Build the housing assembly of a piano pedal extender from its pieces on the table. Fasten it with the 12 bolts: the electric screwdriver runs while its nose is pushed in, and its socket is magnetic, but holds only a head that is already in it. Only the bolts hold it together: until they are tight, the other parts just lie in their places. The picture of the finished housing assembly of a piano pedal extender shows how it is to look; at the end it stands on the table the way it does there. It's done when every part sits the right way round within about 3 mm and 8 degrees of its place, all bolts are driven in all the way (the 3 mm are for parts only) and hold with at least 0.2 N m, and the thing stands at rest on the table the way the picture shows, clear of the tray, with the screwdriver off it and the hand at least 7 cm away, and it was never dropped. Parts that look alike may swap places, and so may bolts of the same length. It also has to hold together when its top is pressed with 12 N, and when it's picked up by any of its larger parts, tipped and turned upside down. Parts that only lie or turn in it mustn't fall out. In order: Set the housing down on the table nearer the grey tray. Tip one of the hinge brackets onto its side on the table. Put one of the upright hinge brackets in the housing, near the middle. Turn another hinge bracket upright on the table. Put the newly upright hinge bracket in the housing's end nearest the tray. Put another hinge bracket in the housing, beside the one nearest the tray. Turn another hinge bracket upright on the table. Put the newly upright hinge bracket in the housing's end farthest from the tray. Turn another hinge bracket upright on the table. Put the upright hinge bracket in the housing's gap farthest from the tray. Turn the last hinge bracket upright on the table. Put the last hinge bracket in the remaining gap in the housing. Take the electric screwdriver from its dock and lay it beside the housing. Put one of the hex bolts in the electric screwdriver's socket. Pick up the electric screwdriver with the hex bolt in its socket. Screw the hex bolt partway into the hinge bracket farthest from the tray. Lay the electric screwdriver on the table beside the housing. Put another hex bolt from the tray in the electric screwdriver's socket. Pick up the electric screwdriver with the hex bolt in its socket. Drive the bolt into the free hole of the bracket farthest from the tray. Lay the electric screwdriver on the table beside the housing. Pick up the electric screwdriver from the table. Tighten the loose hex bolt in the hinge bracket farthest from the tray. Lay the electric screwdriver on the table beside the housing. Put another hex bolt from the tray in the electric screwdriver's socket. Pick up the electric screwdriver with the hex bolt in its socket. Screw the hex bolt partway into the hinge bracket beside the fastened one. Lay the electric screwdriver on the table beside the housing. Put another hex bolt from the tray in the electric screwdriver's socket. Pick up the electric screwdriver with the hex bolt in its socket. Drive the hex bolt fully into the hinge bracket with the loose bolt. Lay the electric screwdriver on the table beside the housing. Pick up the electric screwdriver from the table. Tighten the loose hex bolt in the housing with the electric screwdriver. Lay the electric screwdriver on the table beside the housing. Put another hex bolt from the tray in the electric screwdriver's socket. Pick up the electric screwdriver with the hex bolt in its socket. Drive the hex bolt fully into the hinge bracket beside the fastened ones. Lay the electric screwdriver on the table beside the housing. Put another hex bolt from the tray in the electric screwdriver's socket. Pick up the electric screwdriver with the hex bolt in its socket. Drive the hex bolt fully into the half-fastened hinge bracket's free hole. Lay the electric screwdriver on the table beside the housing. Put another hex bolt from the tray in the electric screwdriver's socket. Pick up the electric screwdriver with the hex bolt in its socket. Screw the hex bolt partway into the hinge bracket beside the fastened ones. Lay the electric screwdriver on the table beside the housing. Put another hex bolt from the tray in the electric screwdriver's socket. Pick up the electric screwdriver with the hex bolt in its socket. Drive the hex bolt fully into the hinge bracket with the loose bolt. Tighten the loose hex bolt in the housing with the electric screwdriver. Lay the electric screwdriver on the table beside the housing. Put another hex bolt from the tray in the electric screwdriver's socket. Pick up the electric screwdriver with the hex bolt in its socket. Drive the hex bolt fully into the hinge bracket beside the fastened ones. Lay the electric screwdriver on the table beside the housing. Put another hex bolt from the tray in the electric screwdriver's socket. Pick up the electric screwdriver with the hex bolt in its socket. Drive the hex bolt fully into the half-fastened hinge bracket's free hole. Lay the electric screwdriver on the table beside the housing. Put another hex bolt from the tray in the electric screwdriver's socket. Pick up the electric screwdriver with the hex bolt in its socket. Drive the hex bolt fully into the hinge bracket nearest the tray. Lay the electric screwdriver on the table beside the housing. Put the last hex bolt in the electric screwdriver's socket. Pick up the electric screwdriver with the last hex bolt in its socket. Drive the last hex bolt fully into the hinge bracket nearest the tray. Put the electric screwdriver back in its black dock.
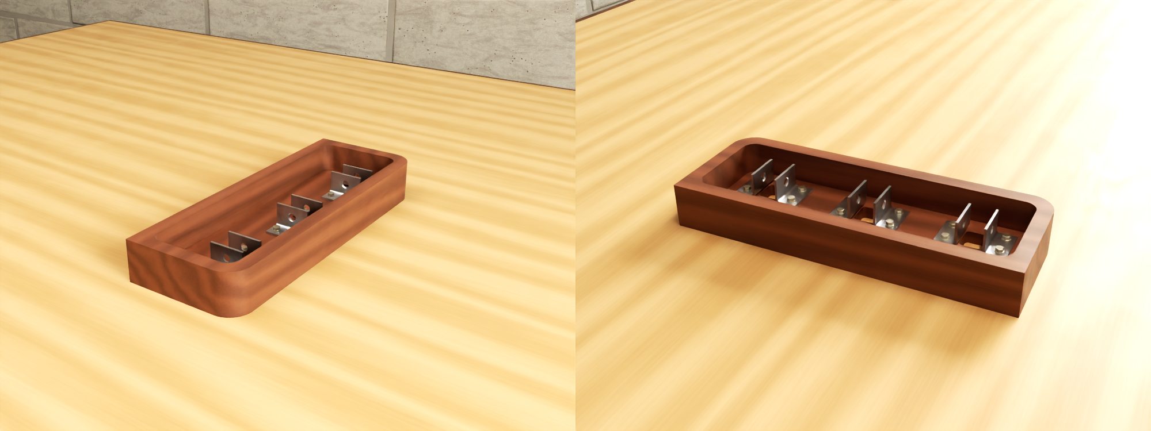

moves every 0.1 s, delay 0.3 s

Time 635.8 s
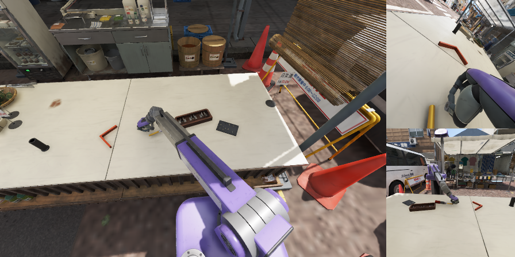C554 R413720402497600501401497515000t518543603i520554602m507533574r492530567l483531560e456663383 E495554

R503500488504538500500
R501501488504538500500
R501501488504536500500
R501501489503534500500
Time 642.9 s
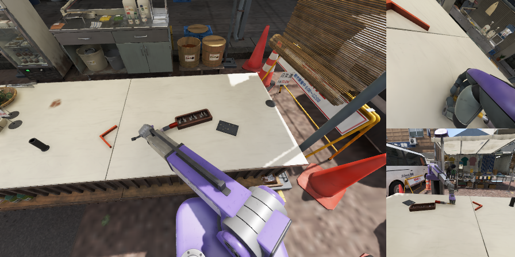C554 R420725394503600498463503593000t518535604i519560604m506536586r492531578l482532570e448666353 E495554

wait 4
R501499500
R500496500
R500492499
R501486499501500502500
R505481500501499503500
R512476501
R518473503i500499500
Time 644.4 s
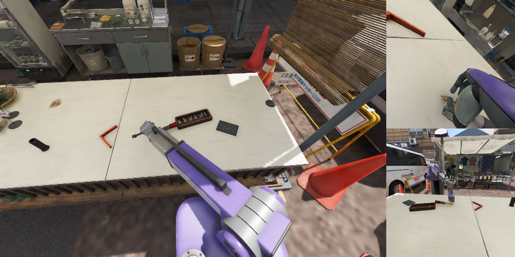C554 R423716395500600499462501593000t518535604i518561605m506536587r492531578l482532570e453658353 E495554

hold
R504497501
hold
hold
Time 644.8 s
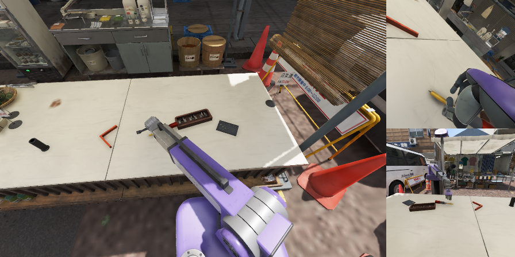C554 R430710397500600499462501593000t518535604i518560605m506536587r492531578l482532570e460653354 E495554

hold
hold
hold
hold
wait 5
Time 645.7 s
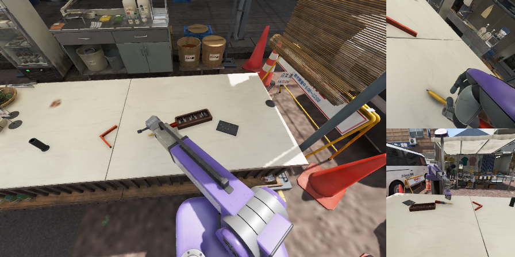C554 R431709397500600499462501593000t518535604i518560605m506536587r492531578l482532570e460652354 E495554

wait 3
Rt500499501i500502502m500500501
Rt500490509i498512511m499506510r499502506l500500502
Rt501476516i499527516m498522528r497513528l498506517
Rt501465516i502537512m497550535r496542543l494526532
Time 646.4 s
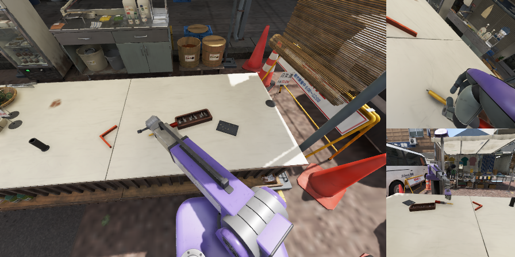C554 R431709397500600499462501593000t518535604i518560605m506536587r492531578l482532570e460652354 E495554

Rt499468510i504531504m499560526r494567534l491553530
Rt499477503i504515499m500548510r498560516l491557515
Rt498487500i502507498r501531501l495543500
Rt497494499m500509499r502512497l500519495
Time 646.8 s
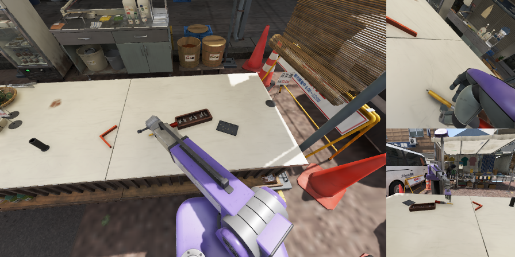C554 R431709397500600499462501593041t519515619i517585621m504556613r489543605l480538587e460652354 E495554

Rr501506498l500510495
Rl500506497
R505498501500500502500t500502500i500498501m500498500r500499499l500499501
R513495504501497508500t500506500i500495502m500494500r500493500l500494503
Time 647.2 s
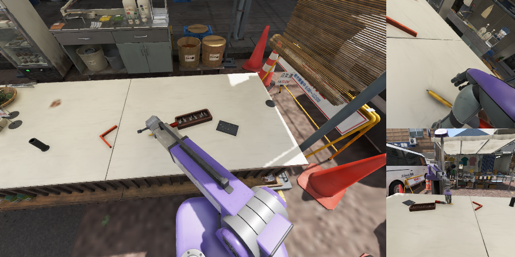C554 R431709397500600499462501593093t517491622i521603619m504604623r487599621l472596601e460652354 E495554

R522492507501495513500t500509500i500492503m500491500r500490500l500493504
R527492508501493517500t500511500i500490503m500489500r500490500l500493503
R528494508501493519500t500511500i500490503m500489500r500489500l500493503
R527496508501493521500t500511500i500489502m500489500r500489500l501492503
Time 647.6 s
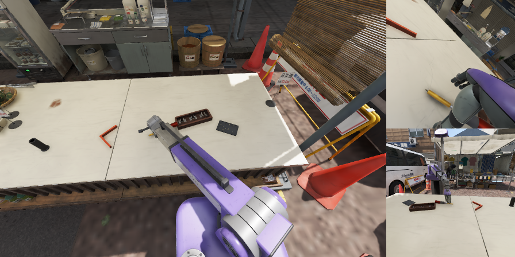C554 R433709398497600499461500592093t515493622i521602620m504602623r488601620l472597601e464652355 E495554

R526498509500493521500t500510500i500489501m500490500r500491500l501493502
R525500510500493521500t500505500i500497500m500500499r500497500l500498501
R525501510499493520500t501516498i500492500m500497499r500498500l500498501
R525501510499494517500t502529494i499485500m500493499
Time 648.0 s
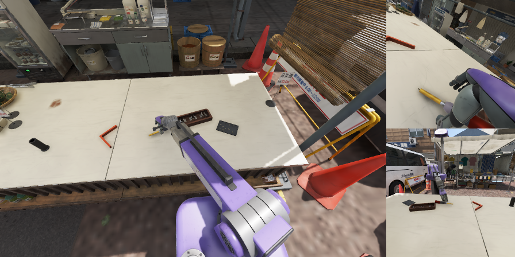C554 R441706401473596499454488588069t515506622i521589623m504589623r488588620l472589604e482655357 E495554

R522500508499495514500t502533491i499481499m500488499
R513499504t502521493i500486498m500490499
Rt498478505i501511500m500503501
Rt498471507
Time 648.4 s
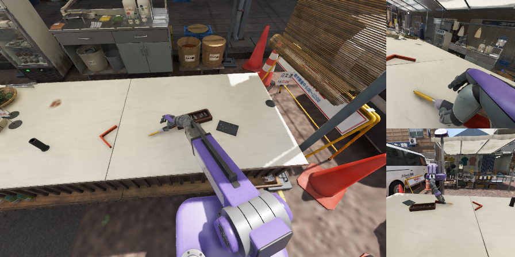C554 R450706405450587495451477584043t516523621i521578623m504584622r488584620l472585606e499662363 E495554

hold
hold
hold
hold
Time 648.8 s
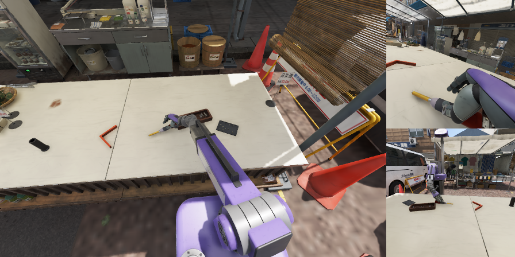C554 R452706406445583494451473583040t516524621i521577623m504580623r488583620l472584606e504664365 E495554

hold
hold
hold
hold
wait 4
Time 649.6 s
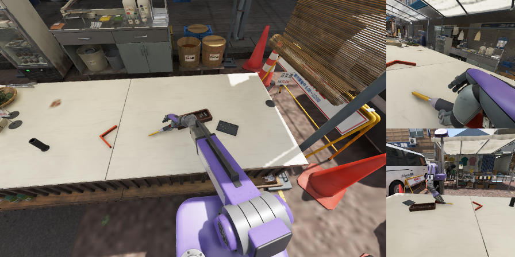C554 R452706406445583494451473583054t515513622i521582623m504582623r488583620l472584606e504664365 E495554

hold
hold
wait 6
R502502500
R503508499500499500500
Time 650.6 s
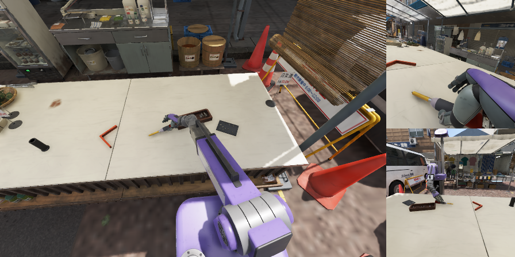C554 R452706406445583494451473583054t515513622i521582623m504582623r488583620l472584606e503664365 E495554

R504514500
R502518502
R500518503
R498517504
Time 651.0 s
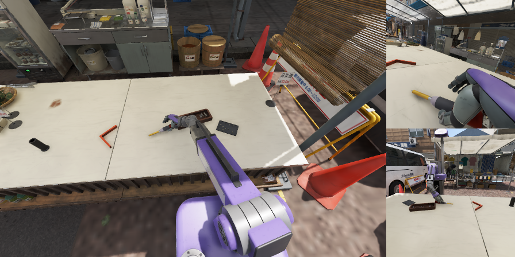C554 R453708406445583493450473582054t515513622i521582623m504582623r488583620l472584606e504665366 E495554

R498513503
R499509502
R500506501t500502500m500497500r500498500l500497501
Rt500504500i500498500m500494500r500496500l500495501
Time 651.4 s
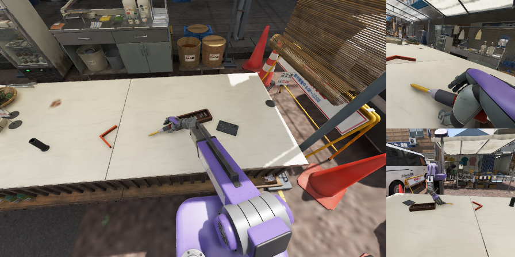C554 R452715407445583493450473582054t515513622i521582623m504582623r488583620l472584606e504671367 E495554

Rr500495500
Rt500503500r500495500l500497501
Ri500498500
hold
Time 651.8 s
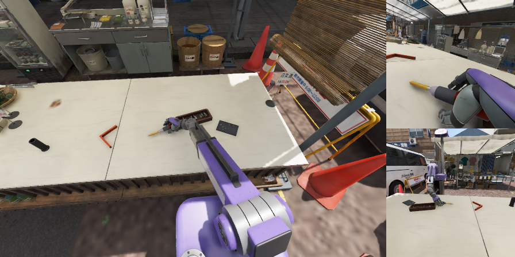C554 R452718408445583493450473582049t515516622i521581623m504578623r488581620l472581607e503674368 E495554

Rt500502500
Ri500498500
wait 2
Rt500503500i500496500m500497500r500497500l500497500
Rt500504500i500493500m500494500r500494500l500495501
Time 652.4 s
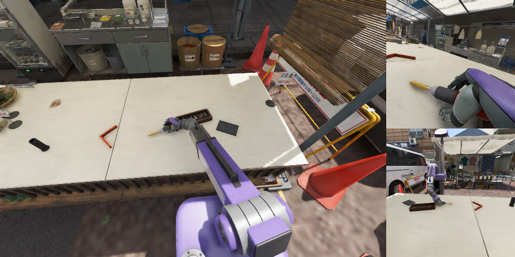C554 R452718408445583493450473582043t515519622i521578623m504576623r488577620l472579607e503674368 E495554

Rt500504500i500493500l500495501
Rt499504500
Rt500504499i500496499l500498500
Rt500508498i500495499m500497499
Rt501510498i500492499m500496499r500495500l500494500
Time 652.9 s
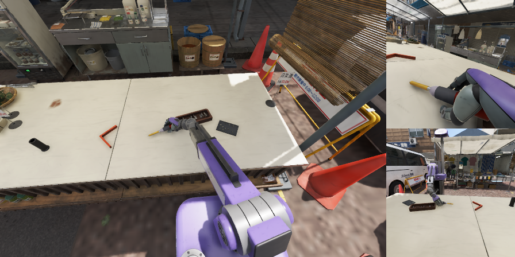C554 R452718408445583493450473582033t516523622i521571623m504571623r488571620l472574608e503674368 E495554

Rt501512497i499492499m500495499
Rt501510497r500493500l500493500
Rt501510497i500493499m500496499r500494500l500494500
Rt501510497
